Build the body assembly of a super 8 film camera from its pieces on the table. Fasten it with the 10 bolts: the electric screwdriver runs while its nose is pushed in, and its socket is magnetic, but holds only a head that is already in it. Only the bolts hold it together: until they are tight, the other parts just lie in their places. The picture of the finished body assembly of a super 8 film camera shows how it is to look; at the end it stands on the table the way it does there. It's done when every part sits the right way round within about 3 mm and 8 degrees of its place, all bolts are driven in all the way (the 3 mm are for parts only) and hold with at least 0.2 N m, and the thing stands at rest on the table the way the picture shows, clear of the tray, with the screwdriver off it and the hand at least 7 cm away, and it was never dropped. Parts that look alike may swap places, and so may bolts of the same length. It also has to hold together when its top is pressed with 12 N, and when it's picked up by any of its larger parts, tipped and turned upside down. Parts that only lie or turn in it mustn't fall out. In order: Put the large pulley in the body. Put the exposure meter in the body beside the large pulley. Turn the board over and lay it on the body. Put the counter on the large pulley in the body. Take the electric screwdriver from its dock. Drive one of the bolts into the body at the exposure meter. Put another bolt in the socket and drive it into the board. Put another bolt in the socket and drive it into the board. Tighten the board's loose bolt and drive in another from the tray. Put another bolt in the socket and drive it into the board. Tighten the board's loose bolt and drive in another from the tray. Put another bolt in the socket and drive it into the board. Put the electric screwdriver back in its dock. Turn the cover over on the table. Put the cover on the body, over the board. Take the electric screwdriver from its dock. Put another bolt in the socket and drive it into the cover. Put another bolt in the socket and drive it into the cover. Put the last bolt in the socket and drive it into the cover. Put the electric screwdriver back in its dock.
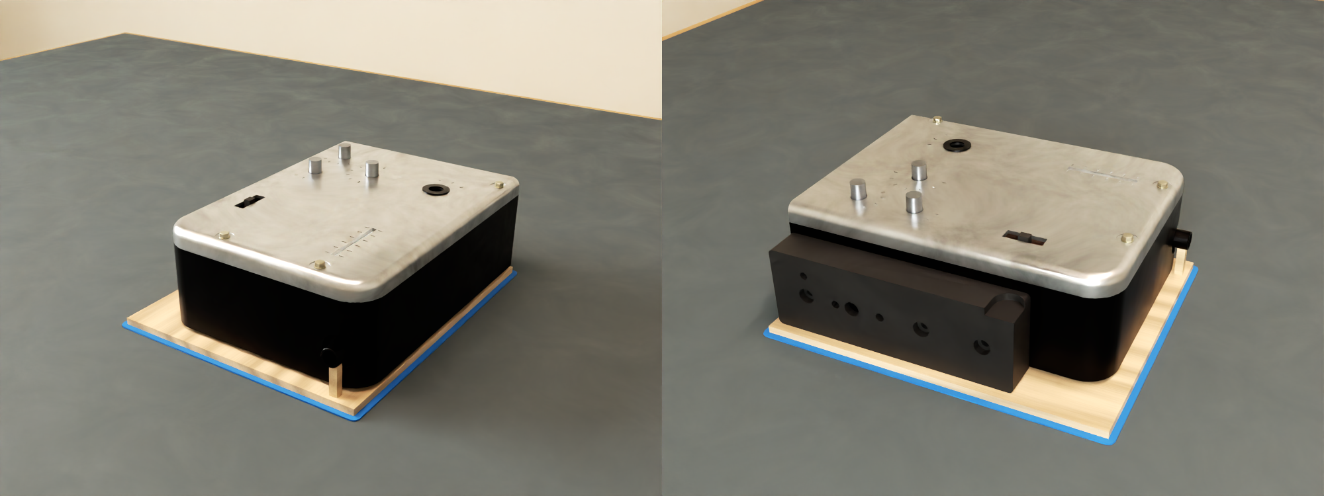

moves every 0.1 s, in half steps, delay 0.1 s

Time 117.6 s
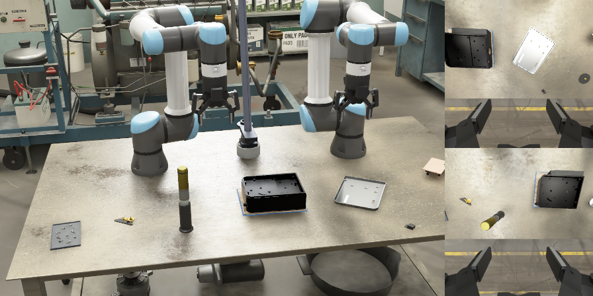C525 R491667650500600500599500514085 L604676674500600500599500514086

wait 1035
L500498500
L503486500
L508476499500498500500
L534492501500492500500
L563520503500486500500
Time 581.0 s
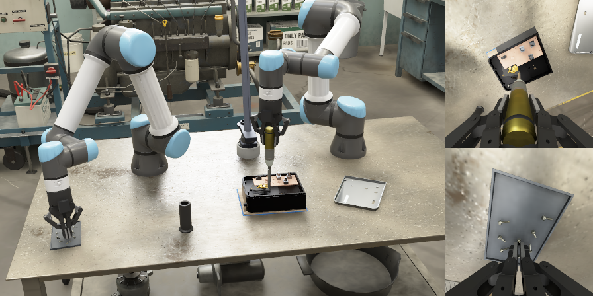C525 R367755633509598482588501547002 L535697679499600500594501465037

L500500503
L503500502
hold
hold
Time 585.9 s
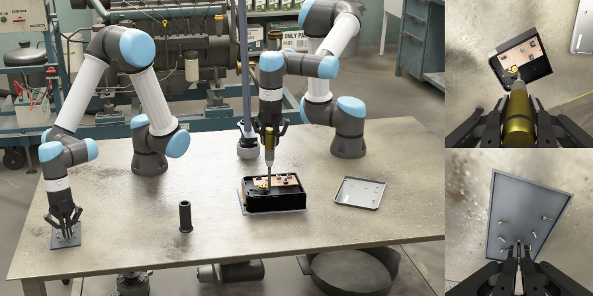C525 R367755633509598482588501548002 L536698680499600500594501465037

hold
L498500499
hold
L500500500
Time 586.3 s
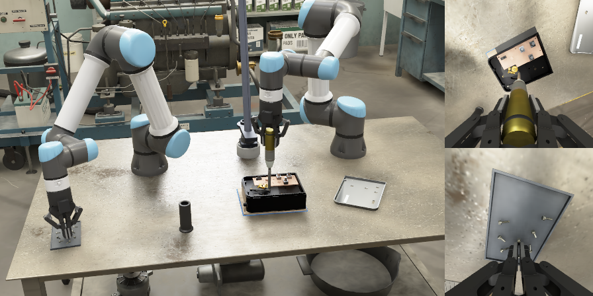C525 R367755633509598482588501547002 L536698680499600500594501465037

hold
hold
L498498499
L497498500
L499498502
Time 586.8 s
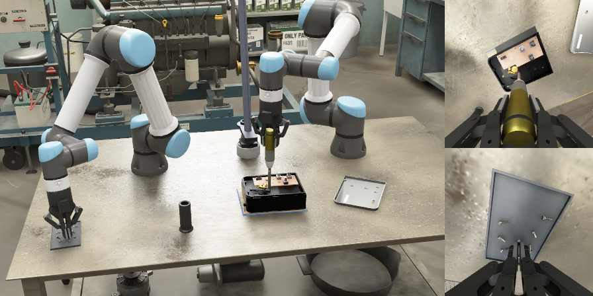C525 R367755633509598482588501547002 L536699679499600500594500465037

L502498504
L502500501
L502500497502500501500
hold
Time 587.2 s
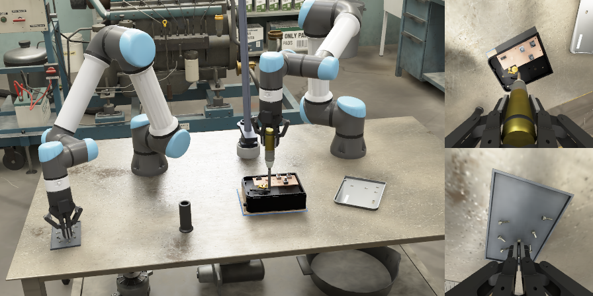C525 R367755633509598482588501547002 L536699680499600499594500465037

L500500500
hold
L499498502
hold
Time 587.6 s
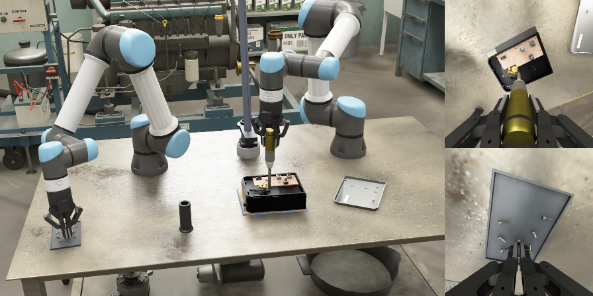C525 R367755633509598482588501547002 L536699680499600500594501465037

L500498500
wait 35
L500500500
L500504500
L500506500
L500510500
L500510500
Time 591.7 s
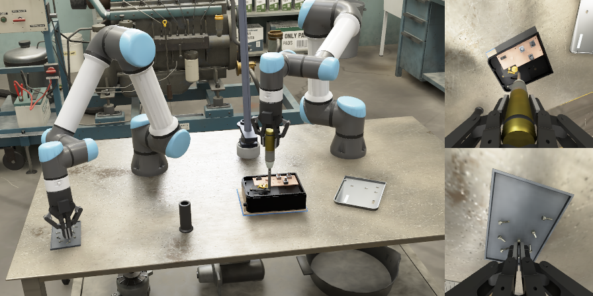C525 R367755633509598482588501547002 L536699679499600500594501465037

hold
hold
hold
hold
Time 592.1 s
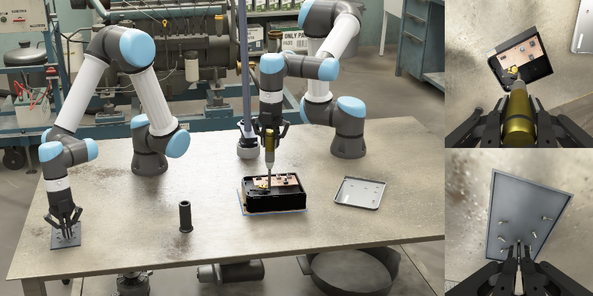C525 R367755633509598482588501547002 L536699679499600500594501465037

hold
hold
hold
hold
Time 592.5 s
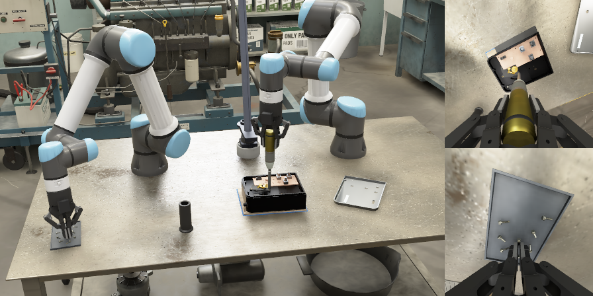C525 R367755633509598482588501547002 L536699679499600500594501465037

hold
hold
hold
hold
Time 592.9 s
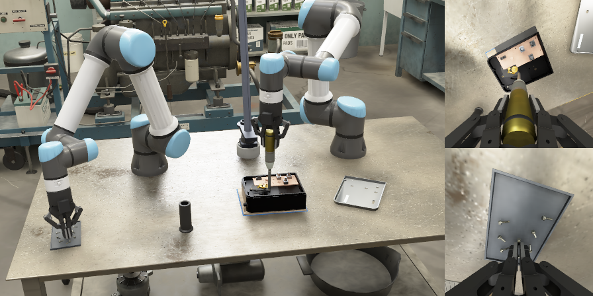C525 R367755633509598482588501547002 L536699679499600500594501465037

hold
hold
hold
hold
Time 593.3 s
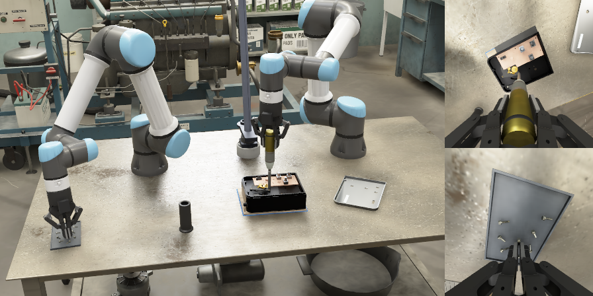C525 R367755633509598482588501547002 L536700679499600500594501465037

hold
hold
hold
hold
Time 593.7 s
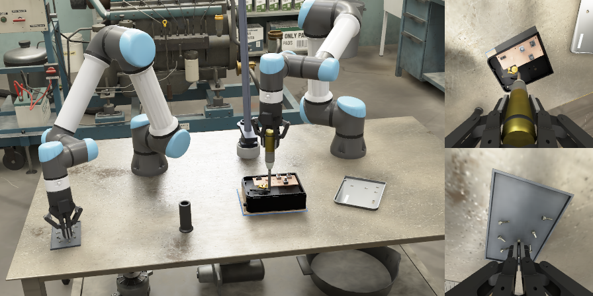C525 R367755633509598482588501547002 L536700679499600500594501465037

hold
hold
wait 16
L500500500
L500492500
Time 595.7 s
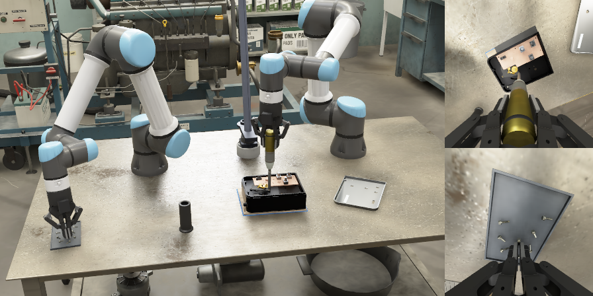C525 R367755633509598482588501547002 L536700679499600500594501465037

L500478500
L498456499
L498446499
L498458499
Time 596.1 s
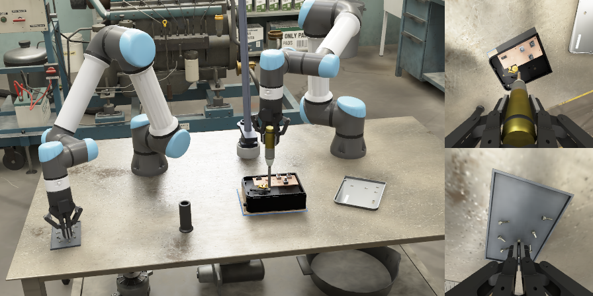C525 R367755633509598482588501547002 L536693679499600500594501465037

L500472500
hold
hold
hold
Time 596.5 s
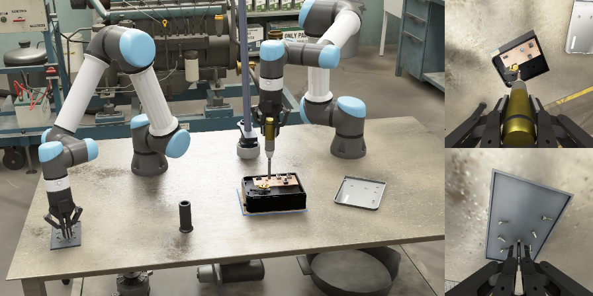C525 R367755633509598482588501547002 L536689679499600500594501465037

hold
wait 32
R500494500
R500480500
R509470505504506501500 L497492500
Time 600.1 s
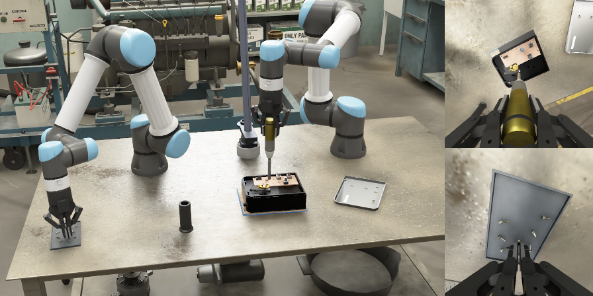C525 R367753633509598481588501547002 L536689679499600500594501465037

R537472521516518502500 L493480502
R563482536529530502500 L476474504500498500500
R583488543536538502500 L446484511500494500500
R590494544540540503500 L419496513500492500500
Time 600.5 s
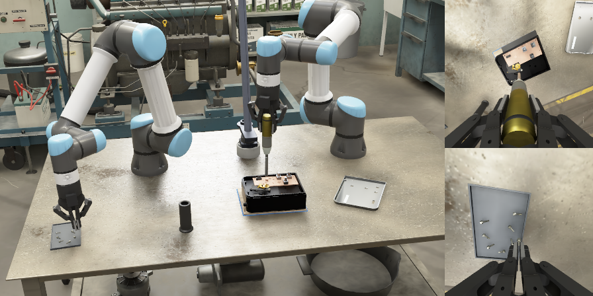C525 R377749638506600494595496532002 L532685680499600500594501467037

R593496546542540505500 L406502514500490500500
R592496548542542505500 L403502511500490500500
R589496548540542503500 L403504508499490502500
R587496547540542501500 L403504508499490502500
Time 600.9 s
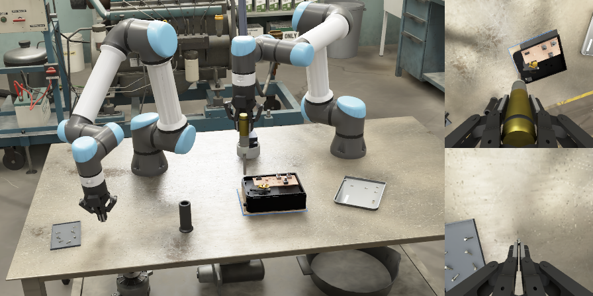C525 R396748648505598521600495500002 L512686683500600500596500474037

R591496550540542498500 L403504511500490503500
R591494552539542495500 L405504512500490503500
R593494554538542487500 L405504512500490500500
R594494552536542480500 L406504511500490500500
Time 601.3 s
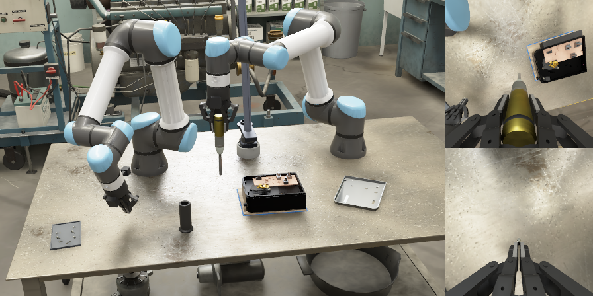C525 R418747661520586546593497464002 L488687686500600500598500482037

R592494551534542476500 L417504509499490502500
R590496547531542473500 L435506508500494503500
R588498543531544473500 L465514506
R590498544532544472500 L488516503
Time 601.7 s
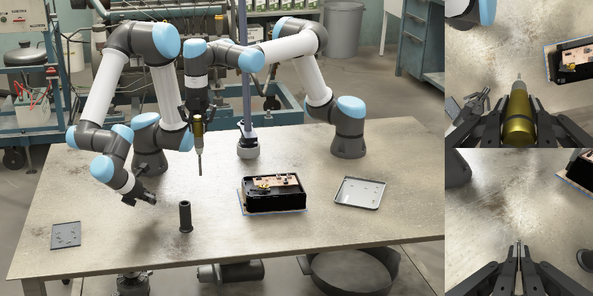C525 R438746671549568554577494437002 L474689688500600500599500487037

R591494542532544472500 L498510499499498502500
R588490540528542474500
R586488539524536478500 L501496498500500500500
R579488538519528482500
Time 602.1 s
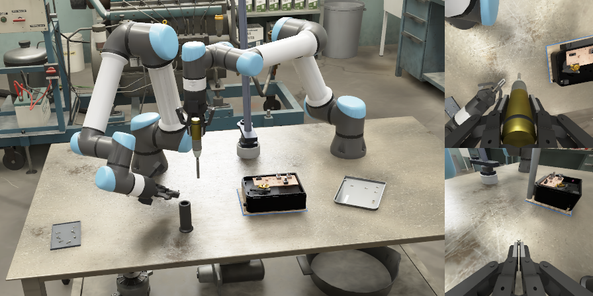C525 R455745679573548549557497418002 L473691688499600499599501488037

R567490534511518489500 L500498500
R554492529506512495500
R540494523
R525496514
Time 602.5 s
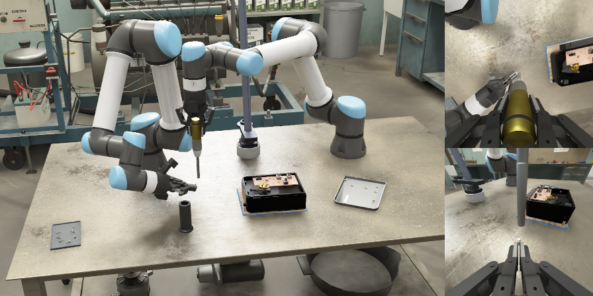C525 R470743686581539543547501412002 L473691688499600500599501487037

R511498506
hold
hold
hold
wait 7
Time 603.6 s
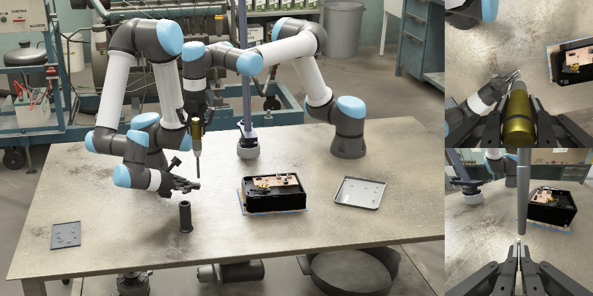C525 R471743687582539543546500411002 L474691688499600500599501487037

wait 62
L500500500500498500500
L502506504500488500500
L503516510500478500500
L503518510500482500500
L501516506500490500500
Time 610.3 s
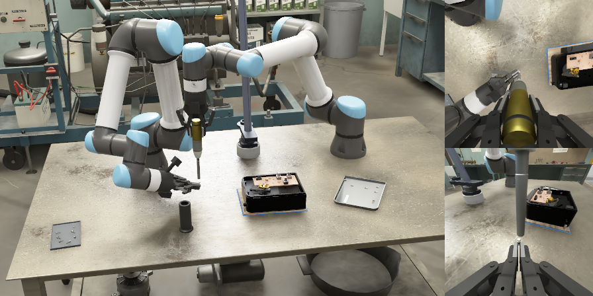C525 R471743687582539543546500411002 L474693689499600500600501498037

R500498500 L500508503
L502502501500498500500
hold
hold
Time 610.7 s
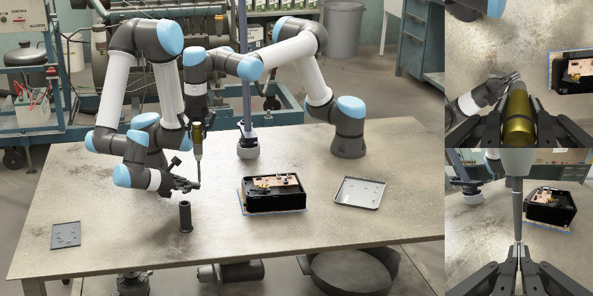C525 R471742687582539543546500411002 L474695689499600500600501501037

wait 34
L498496499
L498498499
hold
L500500500
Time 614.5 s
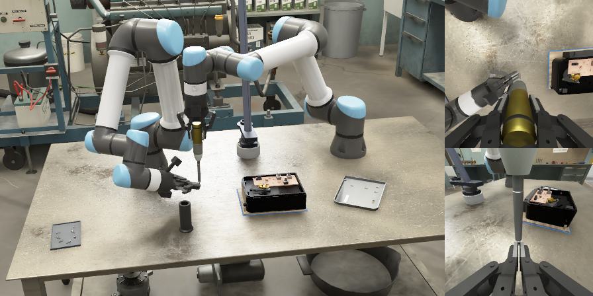C525 R471742687582539543546500411002 L474695689499600500600501501037

L501498498
L502498497
L501500498
L502500501
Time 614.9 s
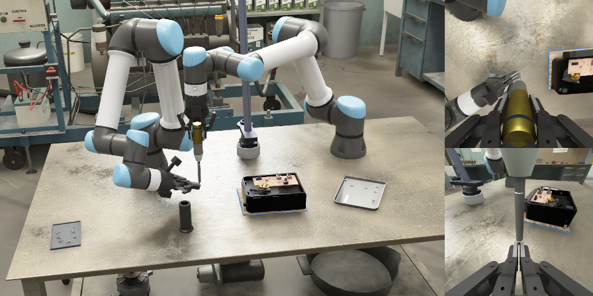C525 R471742687582539543546500411002 L474695689499600500600501501037

L500500503
L499500502
R500500500 L497502500
hold
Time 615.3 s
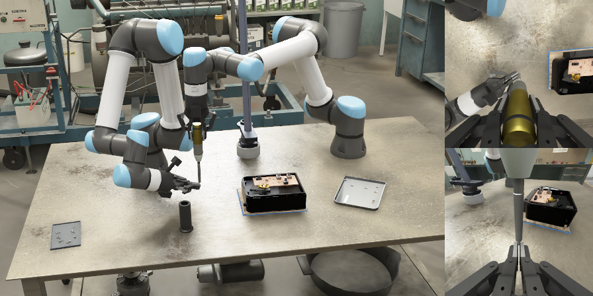C525 R471742687582539543546500411002 L474696689499600500600501501037

hold
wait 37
R500502500500500500514
R500502500500500500503
hold
